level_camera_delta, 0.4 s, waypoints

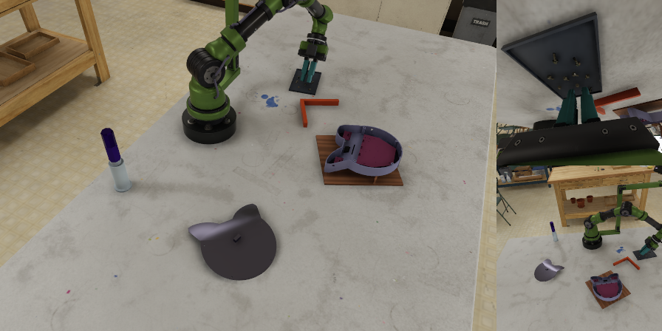R 219 779 1236, -22 82 -53, 92 0 -38, 13. Camera 811, 1 70 71, 100 -1 0

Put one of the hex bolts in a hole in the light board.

R498511497500500500500
